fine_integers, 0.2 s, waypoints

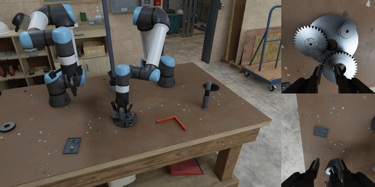R 483 -279 311, 0 2 -100, -100 1 0, 45. L 447 -45 75, 17 -12 -98, 47 88 -3, 31. Camera 1419 -227 825, -81 25 -52, 30 95 -1
48329,-27949,31080,-22087,22206,230,4471,44724,-4533,7537,7082,28565,-1197,3140

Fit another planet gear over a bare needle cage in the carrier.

48307,-27921,31102,-22156,22259,66,4471,44715,-4534,7726,7087,28538,-1147,0
